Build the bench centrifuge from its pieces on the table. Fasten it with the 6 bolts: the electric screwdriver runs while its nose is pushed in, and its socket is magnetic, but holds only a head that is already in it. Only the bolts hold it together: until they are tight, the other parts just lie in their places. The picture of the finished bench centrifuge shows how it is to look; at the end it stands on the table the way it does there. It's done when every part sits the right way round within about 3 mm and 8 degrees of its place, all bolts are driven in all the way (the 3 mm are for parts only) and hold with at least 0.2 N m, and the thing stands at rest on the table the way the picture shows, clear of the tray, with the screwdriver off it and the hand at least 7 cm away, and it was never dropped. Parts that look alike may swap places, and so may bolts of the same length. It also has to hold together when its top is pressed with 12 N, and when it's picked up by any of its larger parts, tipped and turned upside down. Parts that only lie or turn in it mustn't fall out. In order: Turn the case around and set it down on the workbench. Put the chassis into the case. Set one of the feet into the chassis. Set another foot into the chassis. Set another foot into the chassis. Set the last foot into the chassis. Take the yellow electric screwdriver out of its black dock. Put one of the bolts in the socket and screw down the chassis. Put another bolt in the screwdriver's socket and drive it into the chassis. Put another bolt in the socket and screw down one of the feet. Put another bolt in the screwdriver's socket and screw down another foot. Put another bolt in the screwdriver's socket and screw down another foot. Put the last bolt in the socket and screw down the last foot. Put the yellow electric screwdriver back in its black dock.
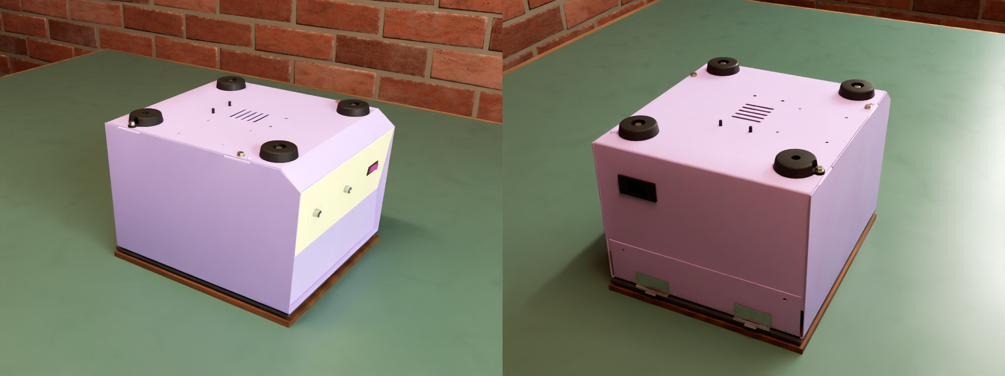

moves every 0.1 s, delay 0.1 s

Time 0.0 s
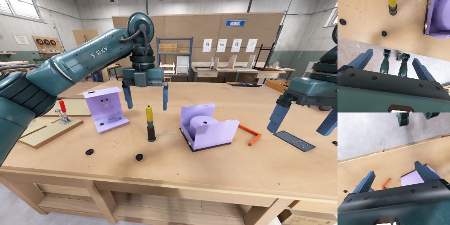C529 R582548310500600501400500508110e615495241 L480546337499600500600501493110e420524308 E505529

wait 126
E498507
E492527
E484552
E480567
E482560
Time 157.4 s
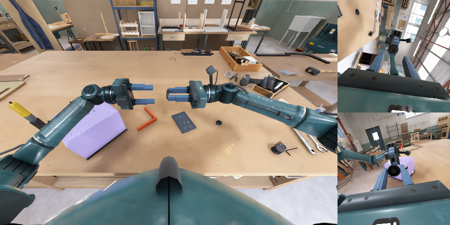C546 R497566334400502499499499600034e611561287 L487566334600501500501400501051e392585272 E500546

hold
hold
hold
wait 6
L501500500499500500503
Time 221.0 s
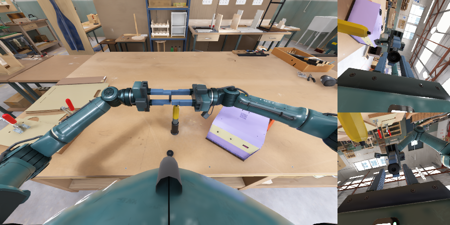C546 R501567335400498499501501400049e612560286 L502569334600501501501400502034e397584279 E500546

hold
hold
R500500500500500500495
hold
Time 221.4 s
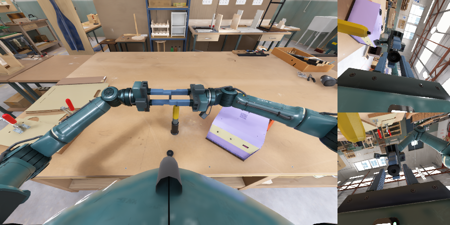C546 R499567335400499499501501400049e612561287 L502569334600501501501400501034e397584279 E500546

R500500500500500500495
R500500500500500500495
R500500500500500500495
R500500500500500500495
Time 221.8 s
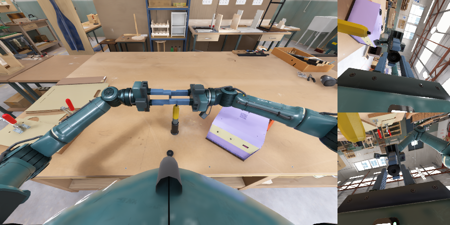C546 R499567335400499499501501400039e611561287 L502569334600501501501400501034e397584279 E500546

R500500500500500500495
hold
hold
R500500500500500500495
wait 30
L500500500500500499514
L500500500500500499513
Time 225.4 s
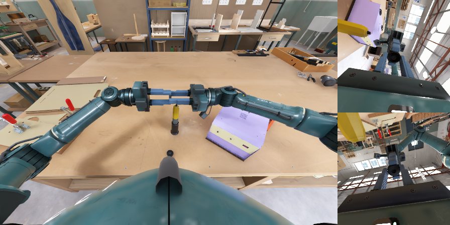C546 R499567335400499499501501400034e611561287 L502569334600501501501400501034e397584279 E500546

hold
hold
R503500500 L498500500
R509500500 L491500500
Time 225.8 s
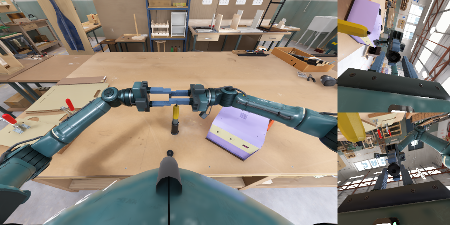C546 R499567335400499499501501400034e611561287 L502569334600500501500400501047e398585279 E500546

R517501500500500498500 L485502500500500502500
R524502499500499495500 L482506497500500505500
R529503499501499489500 L487514492500500510505
R530506499502498481500 L498525487500500518500
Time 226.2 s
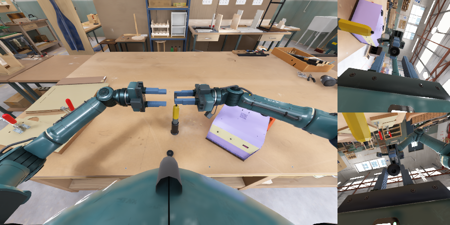C546 R506567335400502499501501400034e615558284 L497571334600504501504400502047e394583277 E500546

R531508499502498476500 L506532483500500524500
R532508500501498474500 L508534483500500527500
R533507500502498473500 L508535483500500527500
R533507500502498472500 L507536483500500527500
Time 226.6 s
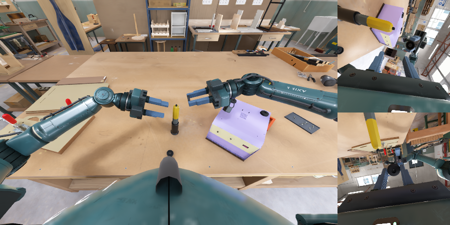C546 R519571335406533497504503400034e620545280 L498583327594535501535406502052e389574279 E500546

R533508500502498473500 L507536483500500527503e509480522
R533509501502498473500 L506535483500500528500
R533510501502498473500 L504535484500500527500
R533510500502498473500e495478502 L503536485500499527500
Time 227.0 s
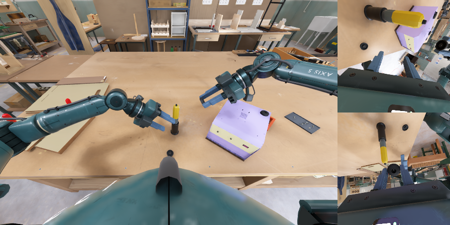C546 R533574335426567497508504400034e621533279 L500598320573568500568427502055e392566288 E500546

R533511499502497473500 L502535485500499527503
R533512500501497473500 L502533485500500527500
R532514501501498473500 L501534487499500527500
R529517501502498473500 L500536489499500527500
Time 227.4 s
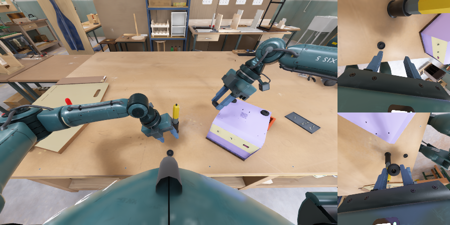C546 R547579335458591497513503401034e619525280 L501613313541591501591459502058e405563298 E500546

R525518501502498475500 L499533491500500526500
R519516501502498480500 L499526494501500521500e538499512
R512512501501499486500 L499518497501500514500
R504506500501499493500 L499509499500500507500
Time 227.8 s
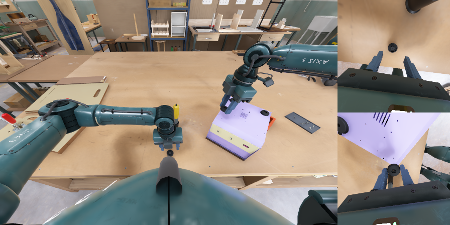C546 R558587336492600499516501401034e615521283 L500626310505600500600495503058e423564306 E500546

hold
R500500500500500500500
hold
hold
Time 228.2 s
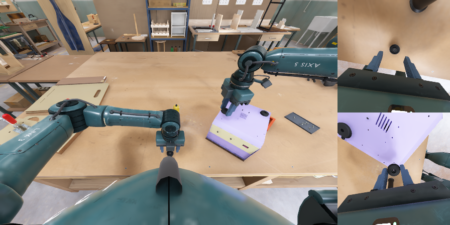C546 R559589336499600500516501401034e614521285 L500629309499600500600501503058e426565306 E500546

hold
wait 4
R500501500
R499507499
R499514498
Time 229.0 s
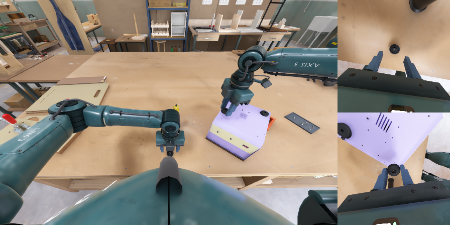C546 R559589336499600500516500401034e614521285 L500629309499600500600501503058e426565306 E500546

R499521499
R500525500
R501521500
R501512500
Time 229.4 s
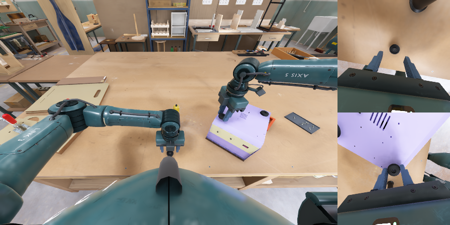C546 R559598336499600500516500401034e614524286 L500629309499600500600501503058e426565306 E500546

R500505500
R500503500
hold
L500500500
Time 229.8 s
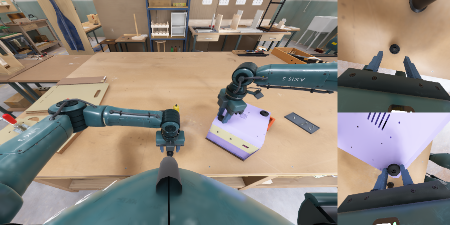C546 R559600336499600501516501401034e614525287 L500629310499600500600501503058e426565306 E500546

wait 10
R501501500
R501500500
R501499500
R502498501
hold
hold
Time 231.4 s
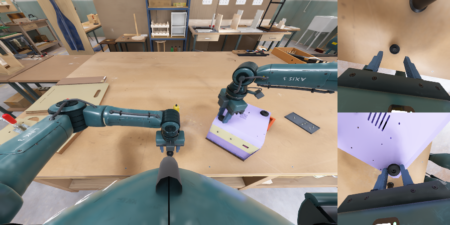C546 R559600336499600500516500401034e614525286 L500629309499600500600501503058e426565306 E500546

R500501500
hold
hold
hold
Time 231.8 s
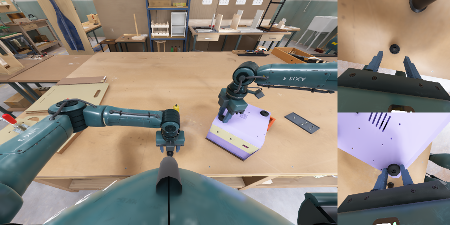C546 R559600336499600500516500401034e614525286 L500629309499600500600501503058e426565306 E500546

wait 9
R501500500500500500514
R501500500500500500510
hold
hold
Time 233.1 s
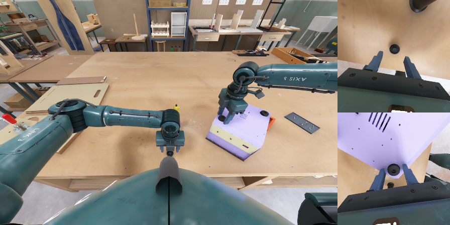C546 R560600336499600500516500401044e614525286 L500629309499600500600501503058e426565306 E500546

R500499500
R499492500
R499483500
R500474501
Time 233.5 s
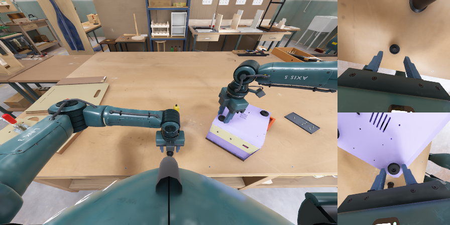C546 R559598336499600500516500401044e614525286 L500629309499600500600501503058e426565306 E500546

R500473501
R500482501
Re498494500
hold
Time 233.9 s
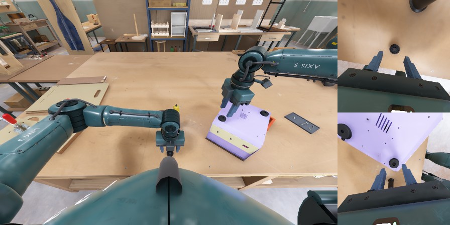C546 R560589336499600500516500401044e615522285 L500629309499600500600501503058e426565306 E500546

hold
R500500499
hold
hold
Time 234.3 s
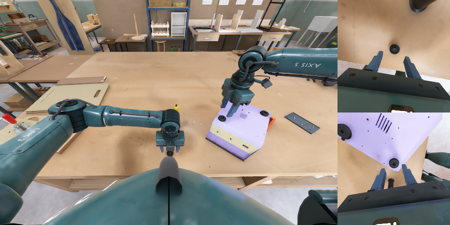C546 R560589336499600500516500401044e614521284 L500629309499600500600501503058e426565306 E500546

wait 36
L500501500500500500495
L502512501
L503524503500500499495
L503525503
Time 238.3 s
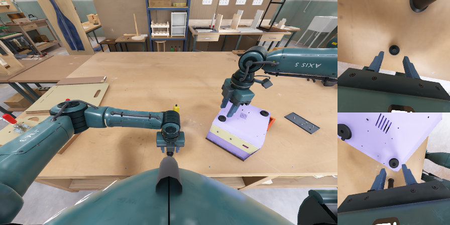C546 R560589336499600500516500401044e614521284 L500632310499600500600501503050e427566306 E500546

L501519502500500500497
L500514500
L500511500
hold
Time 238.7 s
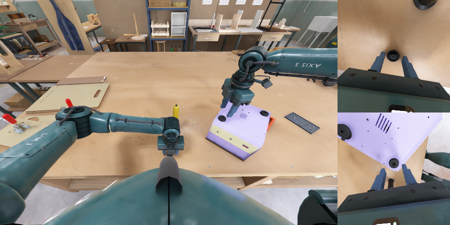C546 R560589336499600500516500401044e614521284 L501640310499600500600501503047e428570305 E500546

hold
L501500500500500500495
L500500500
L500500500500500500495
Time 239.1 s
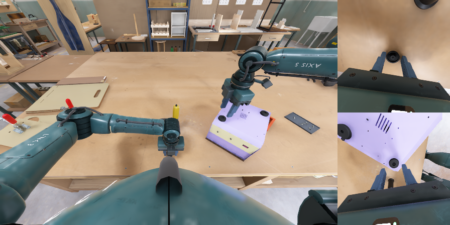C546 R560589336499600500516500401044e614521284 L501641311499600500600501503042e428571304 E500546

hold
L500500500500500500495
hold
L500500500500500500495
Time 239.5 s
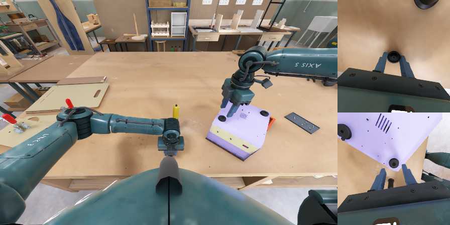C546 R560589336499600500516500401044e614521284 L501641310499600500600501503034e428571304 E500546

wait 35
R498496500500500504500 L501493501500500495500
R495490500499501510505 L502483503500500489500
R488483500498502518500 L502471505500500481500e466491494
R479479499498502525504 L504461508500500475500
